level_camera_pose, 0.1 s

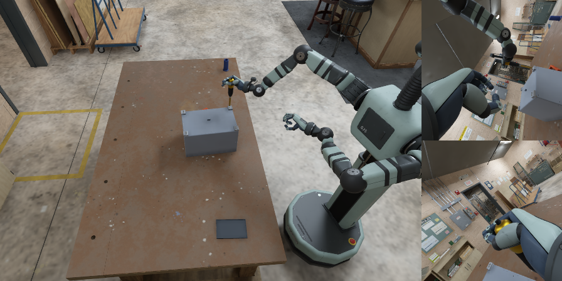R 71 864 1202, -94 -9 -33, -32 -6 94, 0, tips 13 34 101, 18 37 103, 5 30 100, -10 38 102. L 361 917 931, -79 57 23, 31 69 -65, 6, tips 14 -26 91, 15 -53 92, 5 -37 62, -9 -34 55. Base. Camera 1251, 0 75 67, 100 0 0
R518716551406491467468494594000t500500500i500500500m500500500r500500500 L590729483421557523531569435006t500500500i500500500m500500500r500500500 B500500500

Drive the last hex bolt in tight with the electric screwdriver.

R518717551t508519491i495471477m500497498r500501500 L590729483421557523531569434006
